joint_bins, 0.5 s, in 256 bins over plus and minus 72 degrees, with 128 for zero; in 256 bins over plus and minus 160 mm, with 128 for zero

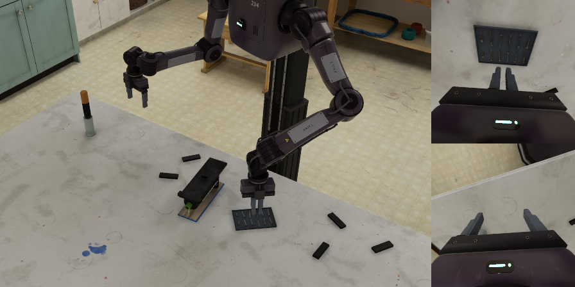R joints 0 11 6 95 61 -102 106, 404 -379 152, 1 -1 -100, -12 99 -1, 90. L joints 8 54 -33 88 -61 -42 149, 393 373 75, 8 12 -99, -85 53 0, 11. Torso joints 889. Base. Camera 1302 1258 1332, -50 -62 -61, -78 62 1

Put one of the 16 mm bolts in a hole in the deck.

128 128 128 128 128 128 128 209 135 130 119 127 130 134 91 24 128 128 128 128
